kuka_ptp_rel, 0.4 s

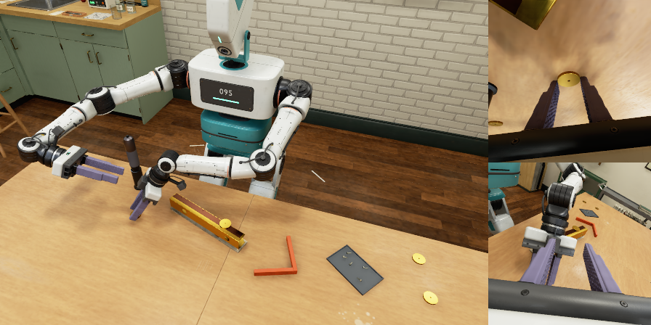R joints 80 43 -78 44 -29 104 -113, 520 -221 208, -27 91 -32, 90 36 26, 50. L joints 69 -4 -84 74 -125 58 -159, 502 -213 18, 30 -49 -82, 86 52 0, 38. Torso joints 280. Base. Camera 1102 401 895, -73 -25 -64, -34 94 2

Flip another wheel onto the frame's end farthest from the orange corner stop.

R: PTP_REL {A1 0.00, A2 0.04, A3 0.00, A4 0.10, A5 0.00, A6 -0.05, A7 0.03}
L: PTP_REL {A1 0.84, A2 0.74, A3 0.96, A4 1.64, A5 0.55, A6 1.05, A7 1.56}
L: GRIP(27.9)
